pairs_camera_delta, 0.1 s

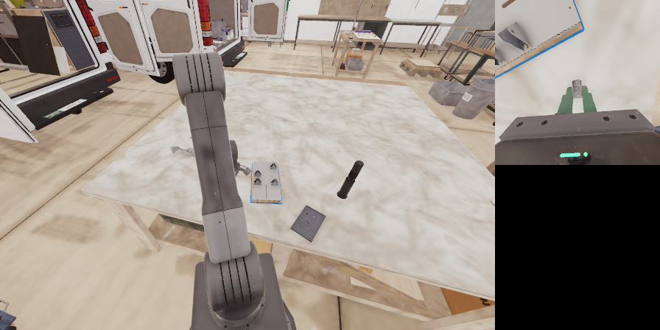R -76 105 903, 0 73 68, -39 63 -67, 17. Base. Camera 736, 0 -73 -68

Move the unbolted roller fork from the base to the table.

position x=-5 y=+11 z=+8 rotation rx=+0.0 ry=-0.2 rz=+0.1 grip=-16 | base forward=+0 left=+0 turn_left=+0.0
